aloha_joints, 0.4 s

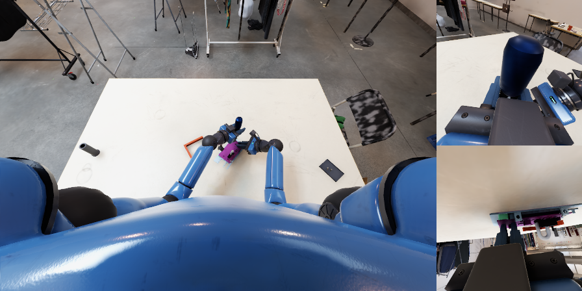R joints 11 -3 92 48 -76 101, 493 -131 33, 36 67 -65, -88 48 0, 10. L joints -28 3 94 39 -34 -41, 544 -121 144, 61 -72 -34, -76 -65 0, 35. Torso joints 676. Base. Head 0 63. Camera 92 0 822, 45 0 -89, 0 -100 0
[-0.490, 0.046, 1.641, 0.679, -0.592, -0.720, 0.37, 0.194, -0.046, 1.614, 0.842, -1.333, 1.762, 0.10, 0.676, 0.000, 0.000, 0.000, 0.000, 1.104]

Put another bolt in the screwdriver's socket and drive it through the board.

[-0.490, 0.047, 1.678, 0.647, -0.625, -0.679, 0.01, 0.190, -0.046, 1.605, 0.837, -1.328, 1.761, 0.10, 0.676, 0.000, 0.000, 0.000, 0.002, 1.104]
